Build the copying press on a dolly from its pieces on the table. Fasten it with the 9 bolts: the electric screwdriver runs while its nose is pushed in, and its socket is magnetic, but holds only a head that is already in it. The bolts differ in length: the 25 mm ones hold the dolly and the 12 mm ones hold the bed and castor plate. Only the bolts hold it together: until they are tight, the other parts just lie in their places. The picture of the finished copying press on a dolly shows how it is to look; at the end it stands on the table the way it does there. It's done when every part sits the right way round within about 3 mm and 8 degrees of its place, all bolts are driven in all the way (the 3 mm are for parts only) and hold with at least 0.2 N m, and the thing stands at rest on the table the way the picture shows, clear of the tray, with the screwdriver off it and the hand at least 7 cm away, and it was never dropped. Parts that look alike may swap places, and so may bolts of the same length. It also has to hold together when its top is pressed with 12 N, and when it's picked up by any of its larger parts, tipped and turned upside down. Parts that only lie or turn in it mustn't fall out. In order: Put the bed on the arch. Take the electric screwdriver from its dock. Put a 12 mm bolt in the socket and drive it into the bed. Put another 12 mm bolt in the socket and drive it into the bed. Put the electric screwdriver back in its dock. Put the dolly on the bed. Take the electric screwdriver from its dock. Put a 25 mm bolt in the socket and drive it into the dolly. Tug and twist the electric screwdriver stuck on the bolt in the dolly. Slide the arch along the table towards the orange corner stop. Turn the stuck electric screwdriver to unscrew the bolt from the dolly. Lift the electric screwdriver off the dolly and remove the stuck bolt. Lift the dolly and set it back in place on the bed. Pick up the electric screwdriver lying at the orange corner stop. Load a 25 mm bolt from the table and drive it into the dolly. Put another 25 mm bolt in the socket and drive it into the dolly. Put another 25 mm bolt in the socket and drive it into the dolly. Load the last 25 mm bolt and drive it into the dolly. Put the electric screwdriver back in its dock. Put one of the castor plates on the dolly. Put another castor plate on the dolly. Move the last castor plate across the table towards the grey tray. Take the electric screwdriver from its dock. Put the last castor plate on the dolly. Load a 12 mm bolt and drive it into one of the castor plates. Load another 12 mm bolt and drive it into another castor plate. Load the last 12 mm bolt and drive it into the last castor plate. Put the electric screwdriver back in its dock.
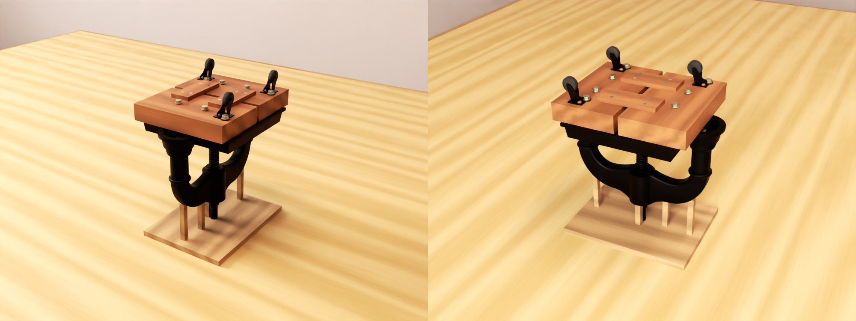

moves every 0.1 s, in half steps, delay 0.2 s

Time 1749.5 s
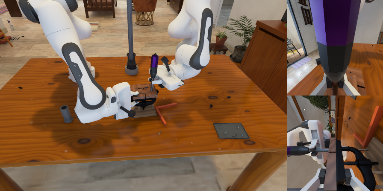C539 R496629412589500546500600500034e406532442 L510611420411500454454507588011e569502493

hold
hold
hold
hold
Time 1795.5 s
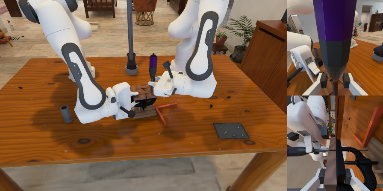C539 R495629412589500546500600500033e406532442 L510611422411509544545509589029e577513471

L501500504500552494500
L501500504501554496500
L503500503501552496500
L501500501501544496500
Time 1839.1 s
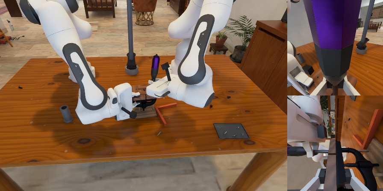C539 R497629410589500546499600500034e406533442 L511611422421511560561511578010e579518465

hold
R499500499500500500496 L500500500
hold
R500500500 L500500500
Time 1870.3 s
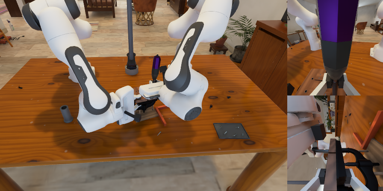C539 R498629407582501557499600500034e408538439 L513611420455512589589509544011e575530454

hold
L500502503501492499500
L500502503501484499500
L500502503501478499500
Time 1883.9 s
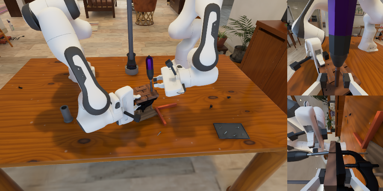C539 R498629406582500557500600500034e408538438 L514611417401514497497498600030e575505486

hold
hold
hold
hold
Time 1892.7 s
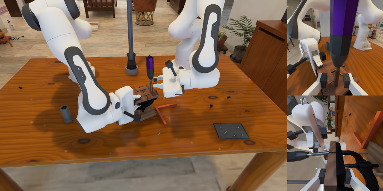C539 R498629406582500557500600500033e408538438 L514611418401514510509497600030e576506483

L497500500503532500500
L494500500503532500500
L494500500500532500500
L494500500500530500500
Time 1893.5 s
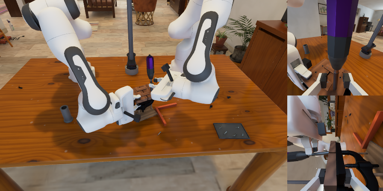C539 R498629406582500557500600500033e408538438 L512611418417513554554495584030e579516469

L496502501501532501500
L494500500501532501500
L497500500503532500500
L499500499501530499500
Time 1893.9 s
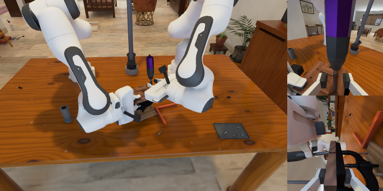C539 R498629406582500557500600500033e408538438 L511611418435513575575494566030e577524460

L496502501501530501500
L494500503501528501500
L493500510501520501500
L492500514500510500500
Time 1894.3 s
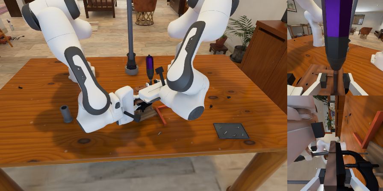C539 R498629406582500557500600500033e408538438 L511611418451512586586493550030e575529455

L492502514
L494500509500502500470
L499500504
hold
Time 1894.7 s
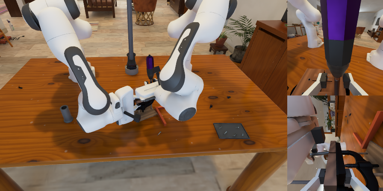C539 R498629406582500557500600500033e408538438 L509611421457512590590493544030e573531454

hold
hold
hold
L496500501501500501500
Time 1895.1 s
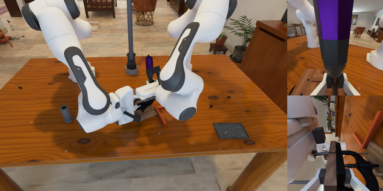C539 R498629406582500557500600500033e408538438 L510611421457512590590493544011e573530454

L497500500501494501500
L496502499500486503500
L496502499499476501500
L493500499500468503500
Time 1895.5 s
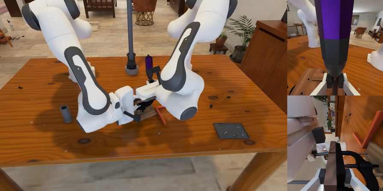C539 R498629406582500557500600500033e408538438 L510611421454512588588493547011e574530454

L494500497501466501500
L493500499501464501500
L494500497499464501500
L494500497499464501500
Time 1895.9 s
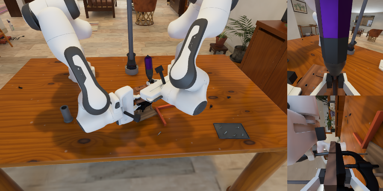C539 R498629406582500557500600500033e408538438 L509611420435511575575492566011e576524459

L494500497499462501500
L497500497500462503500
L497500497500464503500
L494500497499462501500
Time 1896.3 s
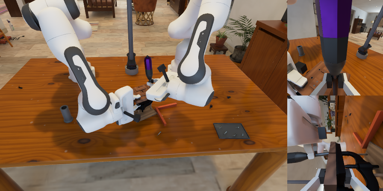C539 R498629406582500557500600500033e408538438 L509611420418512555555493583011e577518466

L493500496499462501500
L496500496499464501500
L496500496500466503500
L496500496499464501500
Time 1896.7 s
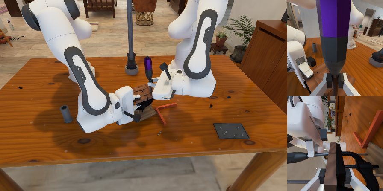C539 R498629406582500558500600500033e408538438 L509611419406512532531493595011e577512474

L497500494500464500500
L497500494500462500500
L497500494499464501500
L497500494499464501500
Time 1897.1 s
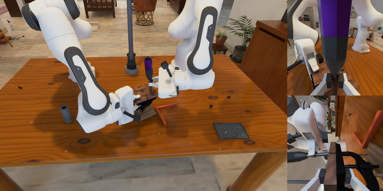C539 R498629406582500557500600500033e408538438 L509611418401512506505492600011e575507481

L499500493499464501500
L497500494499462501500
L499500493500464500500
L500500494500466500500
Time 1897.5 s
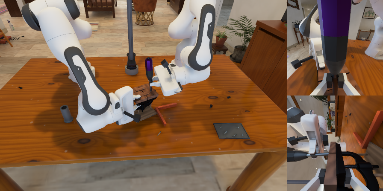C539 R498629406582500557500600500033e408538438 L509611418403512479478493597011e572504488

L497500494500470500500
L497500497500478500500
L496500496499488501500
hold
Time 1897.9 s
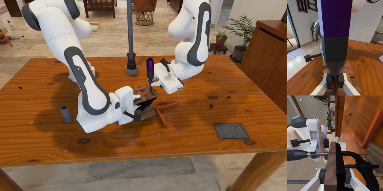C539 R498629406582500557500600500033e408538438 L509611417410512457456493590011e568501495

L497498497
hold
hold
hold
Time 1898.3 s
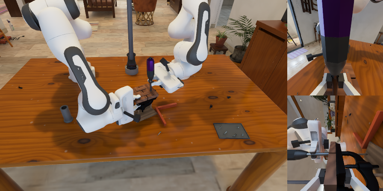C539 R498629406582500557500600500033e408538438 L509611417412512454453494588011e567501497

hold
hold
hold
hold
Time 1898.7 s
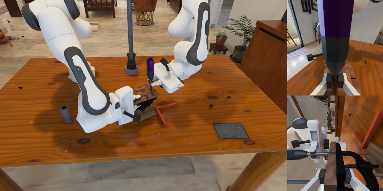C539 R498629406582500557500600500033e408538438 L510611417412512454454493588011e567501497

hold
hold
L494500497
hold
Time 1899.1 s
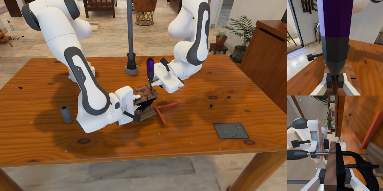C539 R498629406582500557500600500033e408538438 L510611417412512454453493588011e567501497

hold
hold
hold
hold
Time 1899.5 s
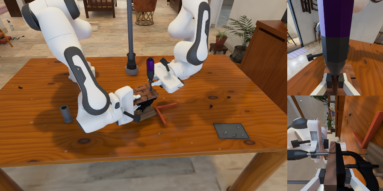C539 R498629406582500557500600500033e408538438 L510611417412512454454493588011e567501497

L496500499501500501500
hold
hold
hold
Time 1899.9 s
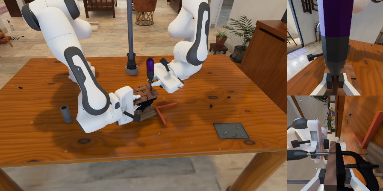C539 R498629406582500557500600500033e408538438 L509611417412512454453493588011e567501497

hold
hold
hold
hold
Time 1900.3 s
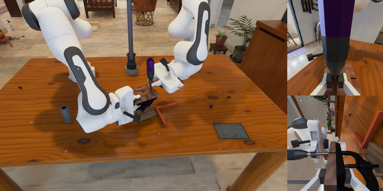C539 R498629406582500557500600500033e408538438 L510611417412513454453493588011e567501497

hold
hold
hold
hold
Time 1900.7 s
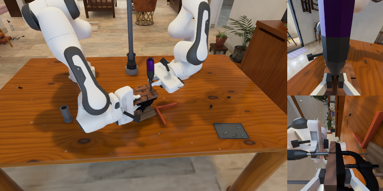C539 R498629406582501557500600500033e408538438 L510611417412512454453494588011e567501497

hold
hold
hold
hold
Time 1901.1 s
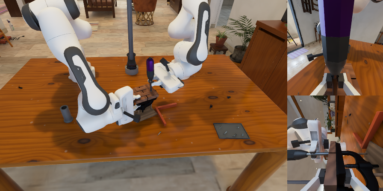C539 R498629406582501557500600500033e408538438 L510611417412512454453494588011e567501497

hold
hold
hold
hold
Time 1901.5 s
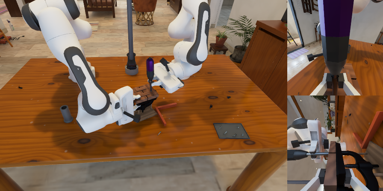C539 R498629406582500557500600500033e408538438 L509611417412512454453493588011e567501497

hold
hold
hold
hold
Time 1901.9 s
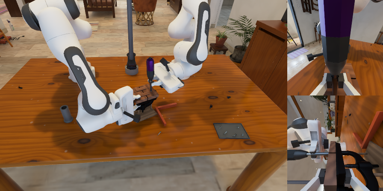C539 R498629406582501557499600500033e408538438 L510611417412513454453493588011e567501497

hold
hold
hold
hold
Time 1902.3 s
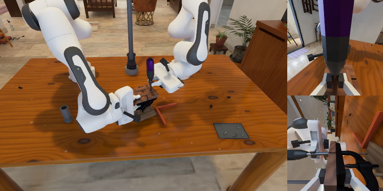C539 R498629406582501557500600500033e408538438 L510611417412512454453494588011e567501497

hold
hold
hold
hold
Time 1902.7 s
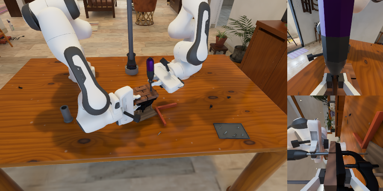C539 R498629406582501557499600500033e408538438 L510611417412513454453493588011e567501497

hold
L494500500501500501519
hold
L494500500500500503500
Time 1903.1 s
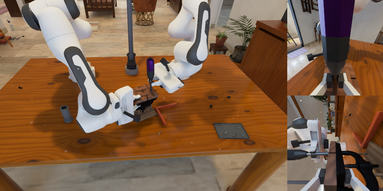C539 R498629406582501557499600500033e408538438 L510611417412513454453493588011e567501497

hold
L501498499500504500500
L500498500500514500500
R500500503 L499500501501526501500
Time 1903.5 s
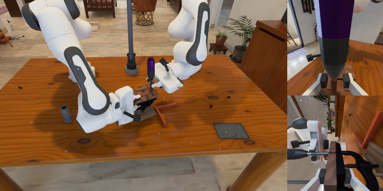C539 R498629406582501557500600500033e408538438 L509611417411512455454493589030e567501496

L497500503501540501500
L497500503500550503500
L497500506501554501500
L500500506501554501500
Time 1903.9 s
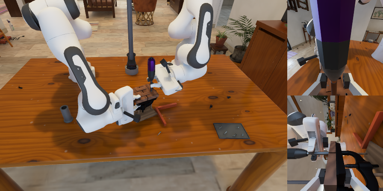C539 R498629406582501557500600500033e408538438 L508611417404511476475492596030e570502492

L499500504501556501500
L500502503503556503500
L499500504503554503500
L501500504503554500500
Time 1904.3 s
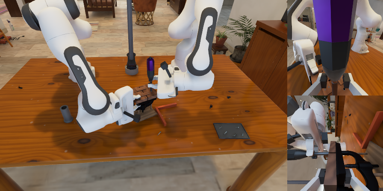C539 R498629406582501557500600500033e408538438 L508611418402510516515491598030e575508480

L501500504503554500500
R499500504 L500502503504552501500
L500502503503542503500
L500500503501528501500
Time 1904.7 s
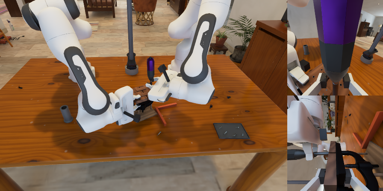C539 R498629406582501557500600499033e408538438 L508611419419508557556488582030e578519465

Le506514489
R500502503 L500500500500504500470
hold
hold
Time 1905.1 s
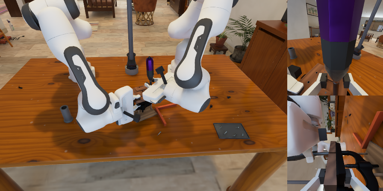C539 R498629406582501557500600499033e408538438 L508611420427508568567488574026e578522461

hold
hold
hold
L499500499500496500500
